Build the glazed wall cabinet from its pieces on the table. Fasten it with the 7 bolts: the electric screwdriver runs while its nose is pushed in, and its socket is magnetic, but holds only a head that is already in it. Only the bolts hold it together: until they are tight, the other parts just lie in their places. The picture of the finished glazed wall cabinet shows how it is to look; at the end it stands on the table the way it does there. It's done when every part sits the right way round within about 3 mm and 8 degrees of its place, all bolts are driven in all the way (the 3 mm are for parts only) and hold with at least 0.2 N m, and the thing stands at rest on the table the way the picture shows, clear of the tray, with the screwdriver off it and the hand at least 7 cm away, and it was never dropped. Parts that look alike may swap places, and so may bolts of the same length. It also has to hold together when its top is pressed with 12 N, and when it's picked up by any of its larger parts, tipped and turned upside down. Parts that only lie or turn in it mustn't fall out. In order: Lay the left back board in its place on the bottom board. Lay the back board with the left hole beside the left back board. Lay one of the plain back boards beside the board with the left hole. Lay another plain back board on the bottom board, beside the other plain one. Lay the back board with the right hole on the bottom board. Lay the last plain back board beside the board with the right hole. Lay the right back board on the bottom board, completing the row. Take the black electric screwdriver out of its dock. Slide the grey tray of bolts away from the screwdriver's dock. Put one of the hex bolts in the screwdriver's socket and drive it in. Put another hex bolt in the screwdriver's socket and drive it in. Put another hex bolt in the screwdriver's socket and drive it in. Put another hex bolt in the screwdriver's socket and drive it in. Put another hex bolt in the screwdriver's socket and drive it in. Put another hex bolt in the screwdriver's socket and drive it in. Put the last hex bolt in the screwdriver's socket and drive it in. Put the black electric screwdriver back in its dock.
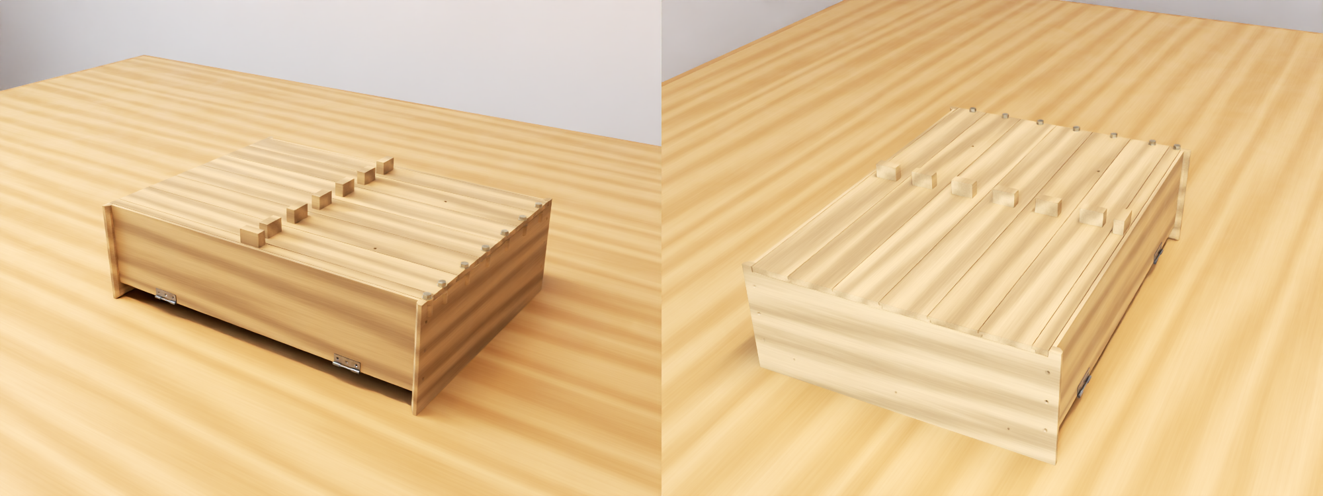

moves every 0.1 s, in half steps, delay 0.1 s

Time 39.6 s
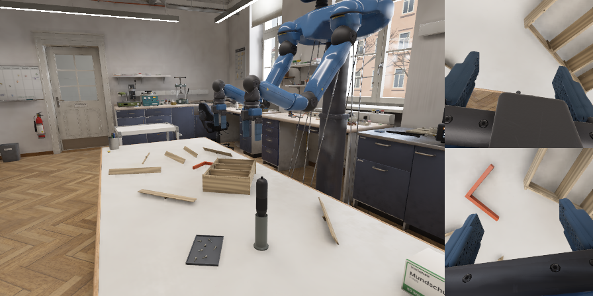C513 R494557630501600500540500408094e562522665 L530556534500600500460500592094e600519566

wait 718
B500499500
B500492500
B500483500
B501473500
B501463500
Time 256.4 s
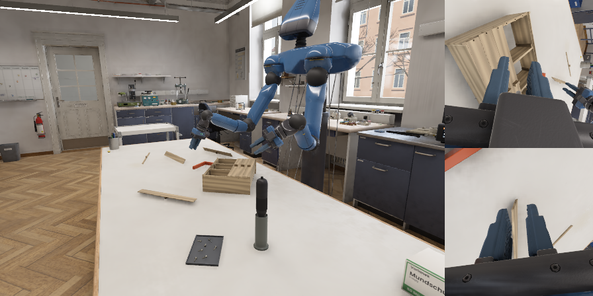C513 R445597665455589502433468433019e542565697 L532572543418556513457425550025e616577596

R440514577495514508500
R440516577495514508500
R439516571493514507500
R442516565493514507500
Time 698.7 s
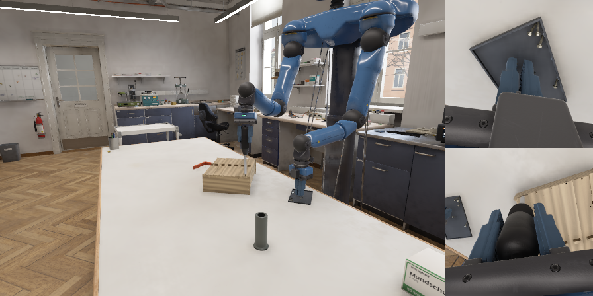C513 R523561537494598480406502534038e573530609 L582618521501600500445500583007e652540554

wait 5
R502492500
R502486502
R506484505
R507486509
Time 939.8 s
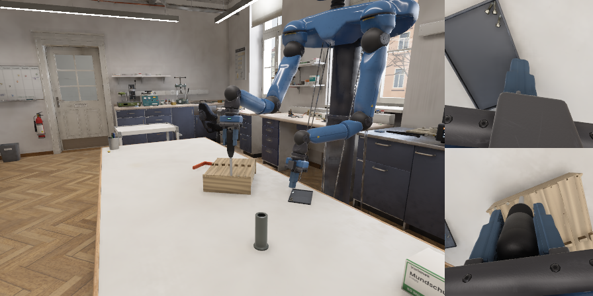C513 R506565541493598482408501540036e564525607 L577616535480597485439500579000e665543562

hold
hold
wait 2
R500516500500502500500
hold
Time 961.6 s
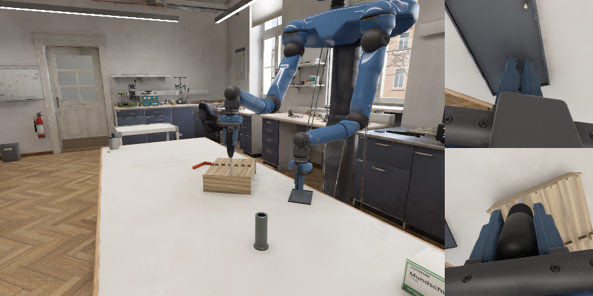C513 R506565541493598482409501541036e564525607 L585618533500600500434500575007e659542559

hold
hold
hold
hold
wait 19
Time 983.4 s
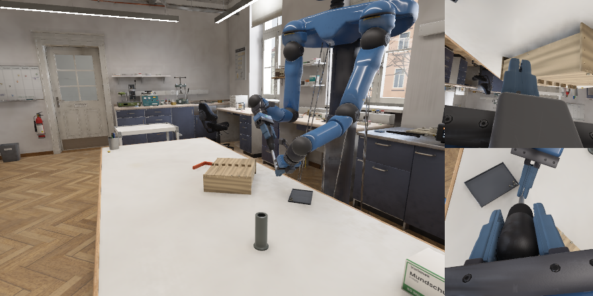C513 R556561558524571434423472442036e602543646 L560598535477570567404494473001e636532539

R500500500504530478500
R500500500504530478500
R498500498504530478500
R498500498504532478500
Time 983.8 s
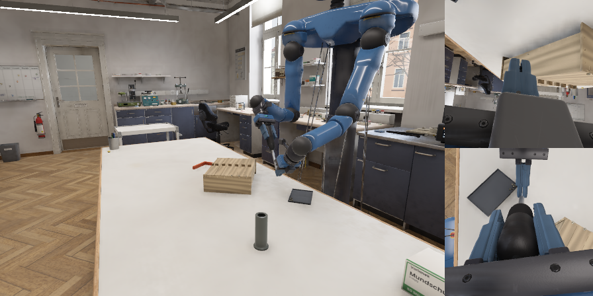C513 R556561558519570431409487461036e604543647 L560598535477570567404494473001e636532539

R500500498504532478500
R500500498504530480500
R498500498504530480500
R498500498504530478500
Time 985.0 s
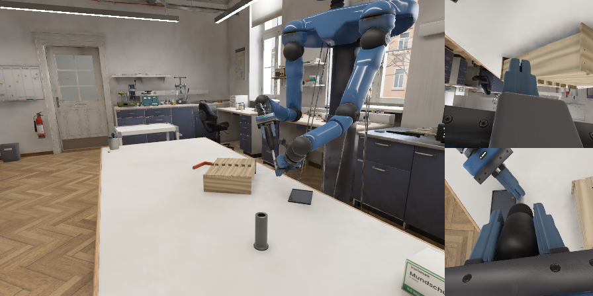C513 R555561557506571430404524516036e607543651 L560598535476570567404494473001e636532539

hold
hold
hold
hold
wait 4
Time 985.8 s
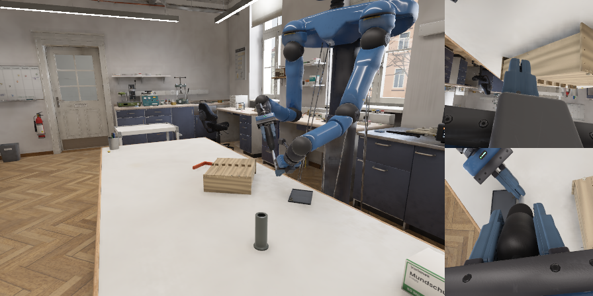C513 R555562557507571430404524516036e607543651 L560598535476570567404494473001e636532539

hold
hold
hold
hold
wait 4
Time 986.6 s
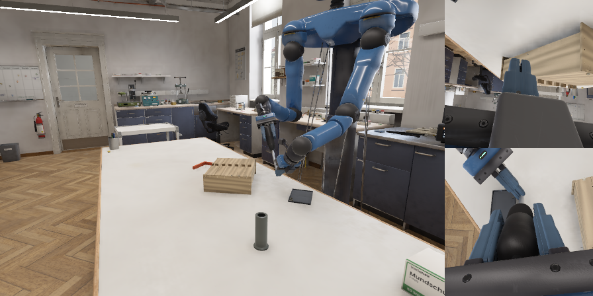C513 R555562557506571430404524516036e607543651 L560598535476570567404494473001e636532539

hold
hold
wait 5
R500498502
R502494504
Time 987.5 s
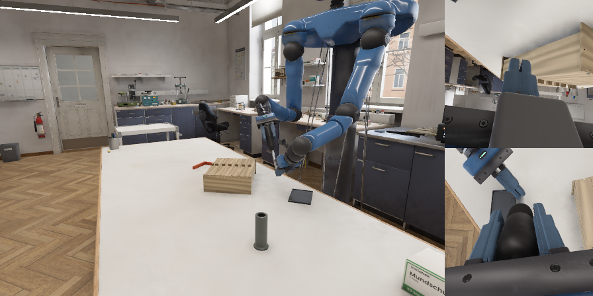C513 R555562557506571430404524515036e607543651 L560598535476570567404494473001e636532539

R502492504
hold
R500496498
R500498496
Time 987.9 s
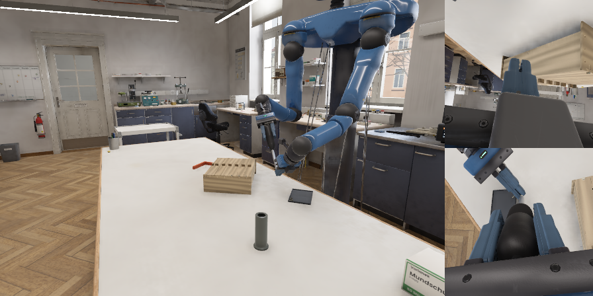C513 R555561558506571430404524516036e607543651 L560598535476570567404494473001e636532539

R500500496
hold
R502498500498496504500
R502496500497484512500
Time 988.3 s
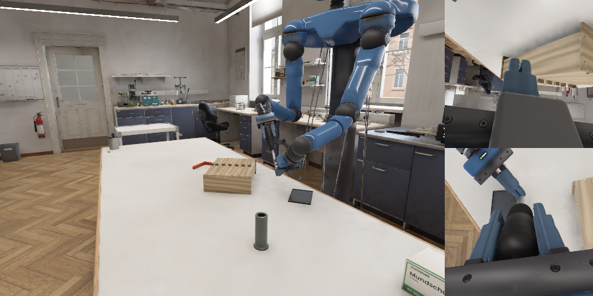C513 R555561557506571430404524515036e607543651 L560598535476570567404494473001e636532539

R502496500496472518500
R502496500496468520500
R502498500496468522500
R504498500494470522500
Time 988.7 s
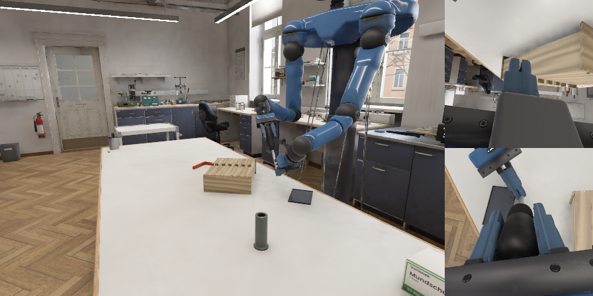C513 R555561557511570430401511495036e606543649 L560598535476570567404494473001e636532539

R504498502494470520500
R504496502496468520500
R502496502496468522500
R502498500494470522500
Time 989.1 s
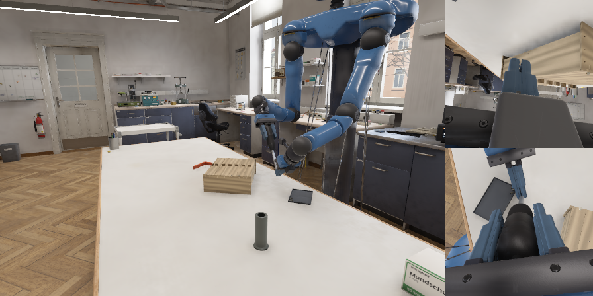C513 R556561557517570431405494471036e604543647 L560598535476570567404494473001e636532539

R502498500494470520500
R502498500496470520500
R502498500496470522500
R504498502496468522500
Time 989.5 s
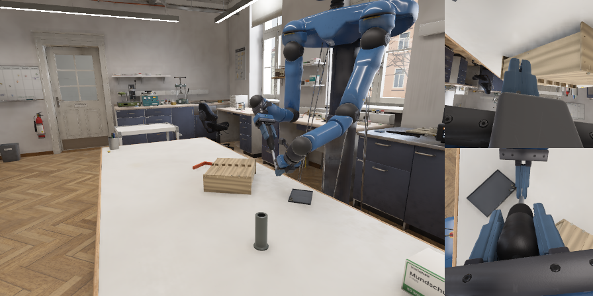C513 R556561557522571433416479450036e602543646 L560598535476570567404494473001e636532539

R504496502496474518500
R502496502497486510500
hold
R500498500
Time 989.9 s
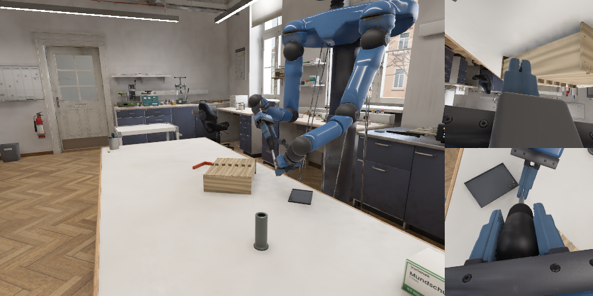C513 R556561557525572435427469439036e601543645 L560598535476570567404494473001e636532539

hold
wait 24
R502494504
hold
R502496504
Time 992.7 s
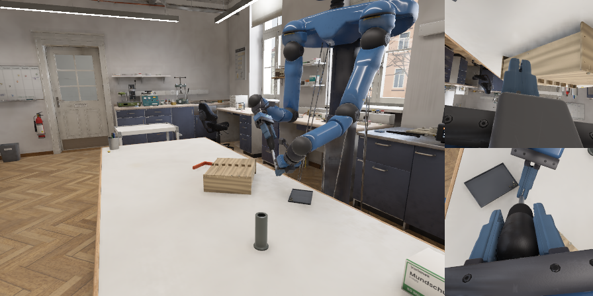C513 R556561557525572435427469439036e601543645 L560598535476570567404494473001e636532539

R502498504
R502500502
R500500498
R500500498
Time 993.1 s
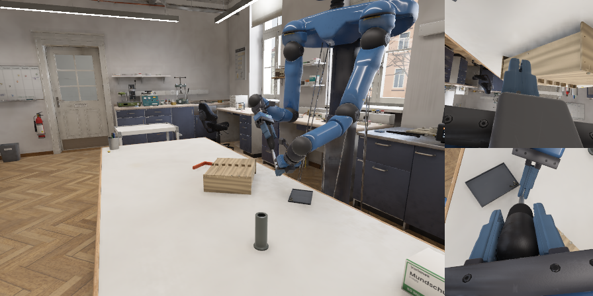C513 R557561558525572435427469439036e601543645 L560598535476570567404494473001e636532539

R500500500500504498500
R498498500501516488500
R498498500504526482500
R498498500504530480500
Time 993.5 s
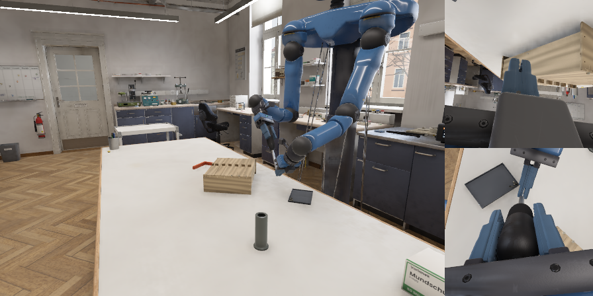C513 R556561557523571434421474444036e602543646 L560598535476570567404494473001e636532539

R500498500504532478500
R500498500504532478500
R500498500504530480500
R498496500504530480500
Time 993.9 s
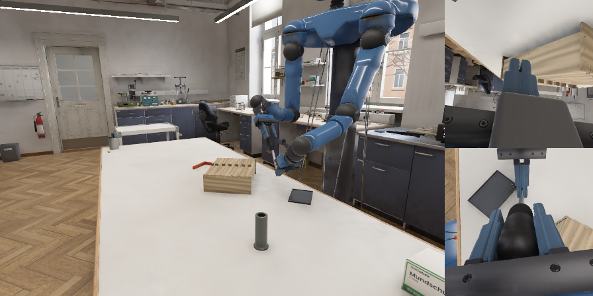C513 R556561557518570431407490465036e604543647 L560598535476570567404494473001e636532539

R498496498504532478500
R498498498502532478500
R498500500502530478500
R498498500504530478500
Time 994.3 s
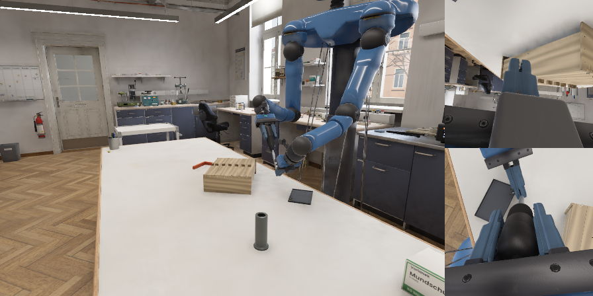C513 R555561557513570430401506488036e606543649 L560598535476570567404494473001e636532539

R500498500504530480500
R500498500504530480500
R500496500504526480500
R500496500501516488500
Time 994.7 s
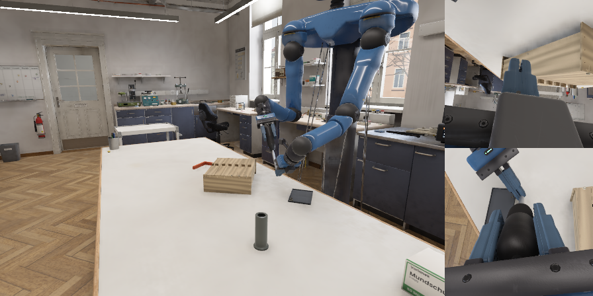C513 R555561557507571430403521511036e607543650 L560598535476570567404494473001e636532539

R500498500
hold
hold
hold
hold
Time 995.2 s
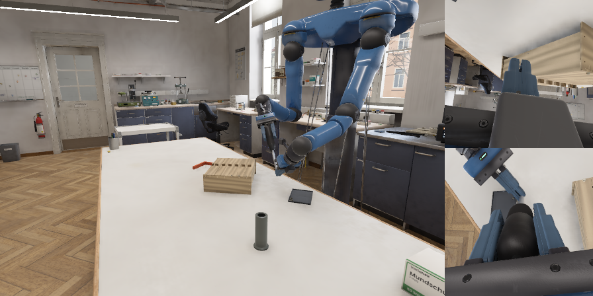C513 R555561557506571430404524516036e607543650 L560598535476570567404494473001e636532539

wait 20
R502498500498498500500
R502498500497488508500
R504498500496476516500
R504498500496470520500
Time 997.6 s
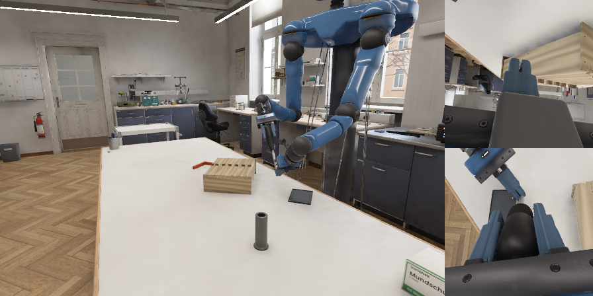C513 R555561557508571430402518507036e607543650 L560598535476570567404494473001e636532539

R504498500494470520500
R504498500494470520500
R504498500496468520500
R504498500496468520500
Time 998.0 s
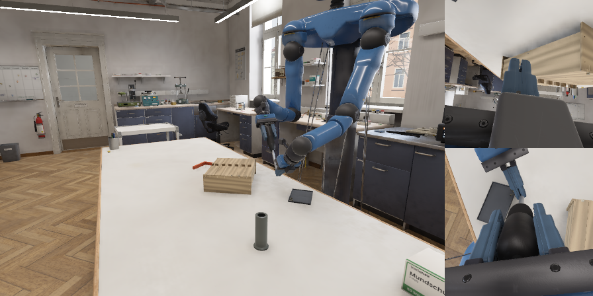C513 R555561557514570430402502483036e605543649 L560598535476570567404494473001e636532539

R504500500494468520500
R504500502494468520500
R504498502494468520500
R504498502496470520500
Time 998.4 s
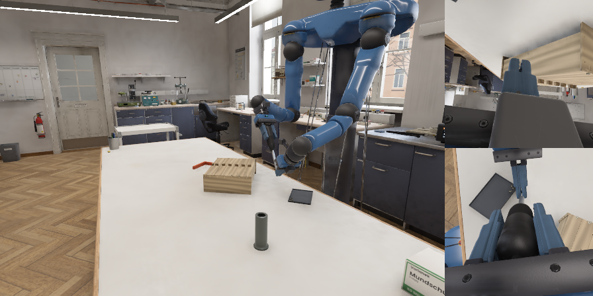C513 R556561557519570431409486460036e603543647 L560598535476570567404494473001e636532539

R504498500496470520500
R502498500496468522500
R502498502496468520500
R502498502497480514500
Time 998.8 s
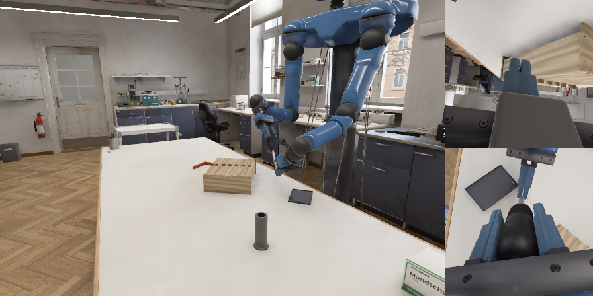C513 R556561557524572435425471441036e601543645 L560598535476570567404494473001e636532539

hold
R502498500500498500500
hold
hold
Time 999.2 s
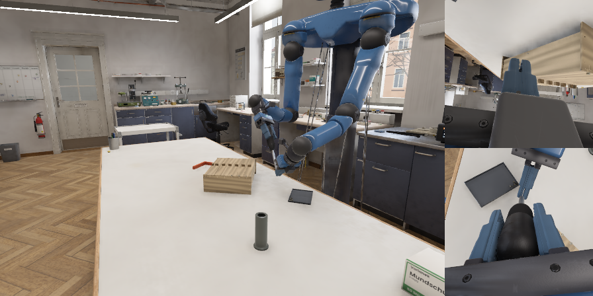C513 R556561557525572435427469438036e601543645 L560598535476570567404494473001e636532539

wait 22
R500498500500502498500
R500498500501512492500
R500498500502524484500
R500498500504530480500
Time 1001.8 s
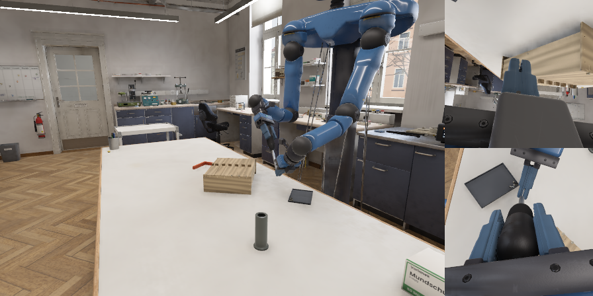C513 R556561557523571434422473443036e602543646 L560598535476570567404494473001e636532539

R500498500504530478500
R500498500504530478500
R500498500504530478500
R500496498504530478500
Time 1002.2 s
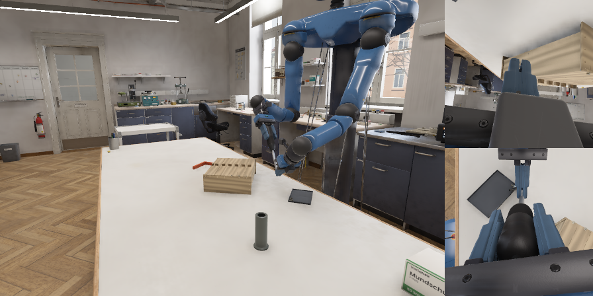C513 R556561557518570431408488463036e604543647 L560598535477570567404494473001e636532539

R498496498504530478500
R498496500504530478500
R498498500504532478500
R498498500504532478500
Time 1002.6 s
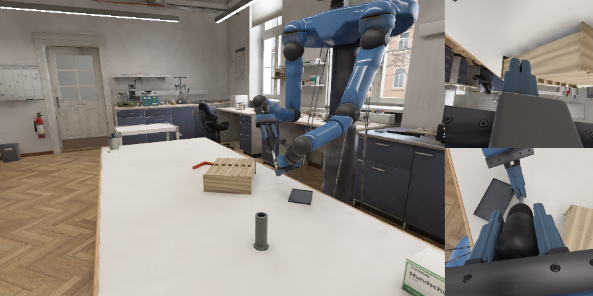C513 R555561556513570430401504486036e606543649 L560598535476570567404494473001e636532539

R498498500502530478500
R498500500502530478500
R500500500504530480500
R500498502501518486500
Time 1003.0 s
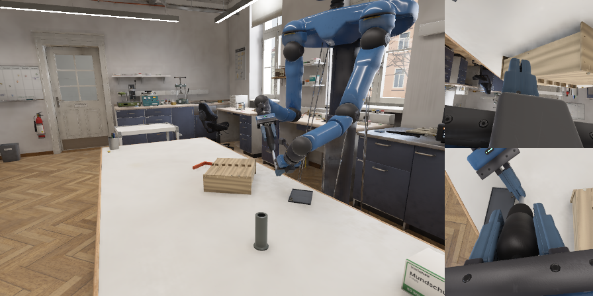C513 R555562556508571430403520510036e607543650 L560598535476570567404494473001e636532539

hold
R502498500500500498500
hold
hold
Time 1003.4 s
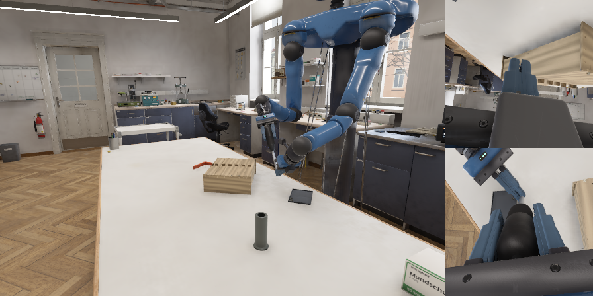C513 R555562556506571430404524516036e607543650 L560598535477570567404494473001e636532539

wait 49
L500500502500500500515
L500500502500500500507
hold
hold
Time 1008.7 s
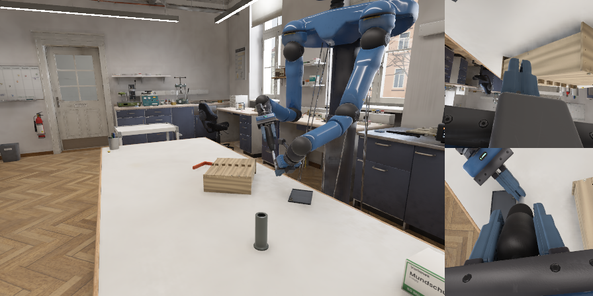C513 R555562556507571430404524515036e607543650 L560598535477570567404494473016e636532539

L502496496
L505484486
L510474475498496498500
L515480471497486494500
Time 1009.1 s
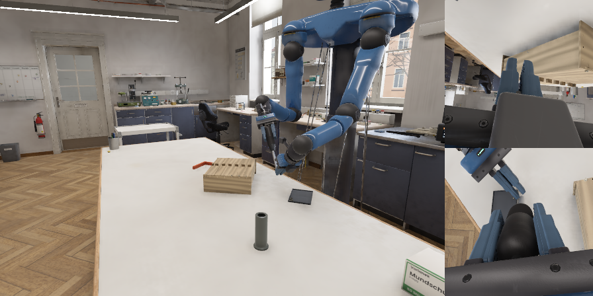C513 R555562556507571430404524515036e607543650 L561595532476571567404494472007e637532538

R500492502 L521494474493472489500
R495480510 L524514480488456483500
R483470510504502502500 L525528486484446478503
R456468500514504503500 L527532489484442476503
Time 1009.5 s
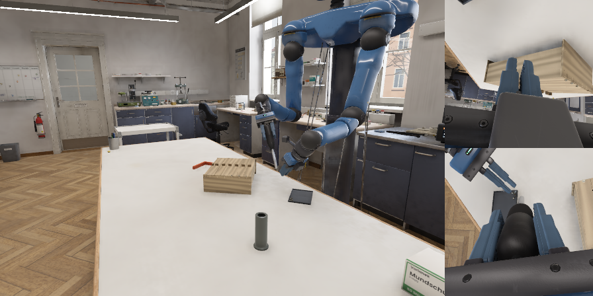C513 R553558558506572431404523516036e606543649 L566597527467579552417502444007e648538545

R429470485522504502500 L528532485484440476503
R414472476526506502500 L528534483484440476496
R410478471528506505500 L528534483482440474490
R412484474528506505500 L530532485482440474500
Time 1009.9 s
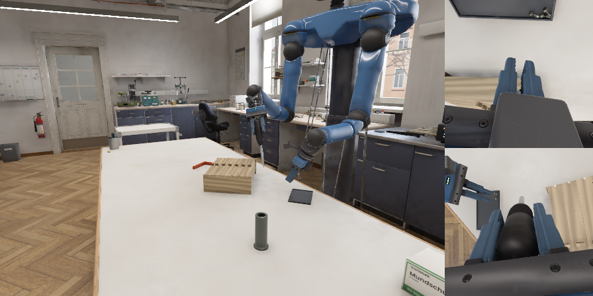C513 R536553553502584446404517524036e588541633 L572604523466591525451506413010e658541554

R414486478526506504500 L529530487484444478500
R412488480526506504500 L525534490488454483500
R408492479528506505500 L521538494491468487500
R406500477528506505500 L512540499495484493500
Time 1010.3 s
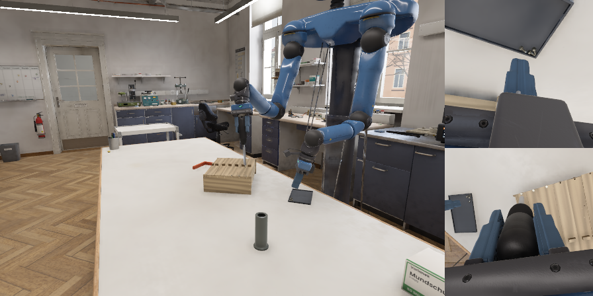C513 R516551548498594465405509531036e570532617 L577612521474596505484501401000e661542558

R412506478526506504500 L504534502498494498500
R429512481522506504500 L500518502
R451516487516504504500 L500504500
R476522496
